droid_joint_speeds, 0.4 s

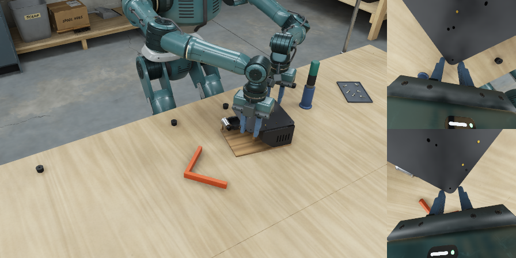R joints 91 12 -102 51 -84 82 96, 607 -113 97, 2 -3 -100, 84 54 0, 32. L joints 67 16 -64 81 65 -107 0, 504 69 94, -2 3 -100, -84 -54 0, 32. Torso joints 330. Base. Camera 1262 -699 794, -67 40 -63, 51 86 0

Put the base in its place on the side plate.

[-0.01, 0.00, 0.00, -0.01, 0.00, 0.00, 0.00, 0.74, 0.01, 0.01, -0.03, 0.01, 0.02, 0.03, 0.03, 0.74, 0.001, 0.000, 0.000, 0.000]
